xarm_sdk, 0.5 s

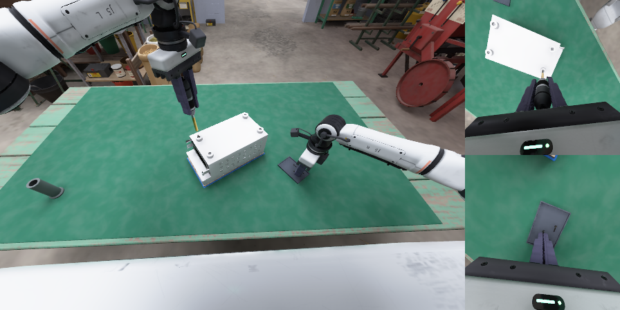R 450 -300 15, 0 1 -100, 72 -69 -1, 2. L 559 106 281, -1 -2 -100, -86 51 0, 30. Base. Camera 143 -4 590, 58 -3 -81, -5 -100 0
right.set_servo_cartesian([450.2, -299.8, 15.1, -179.7, -0.1, 46.1])
right.set_gripper_position(10)
left.set_servo_cartesian([559.2, 105.8, 281.2, 180.0, -1.3, -120.7])
left.set_gripper_position(197)
base.move(0.0, 0.0, 0.0)

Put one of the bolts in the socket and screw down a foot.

right.set_servo_cartesian([450.1, -299.8, 15.0, -179.7, -0.1, 46.2])
right.set_gripper_position(0)
left.set_servo_cartesian([559.4, 113.2, 278.8, 180.1, -0.7, -120.7])
left.set_gripper_position(0)
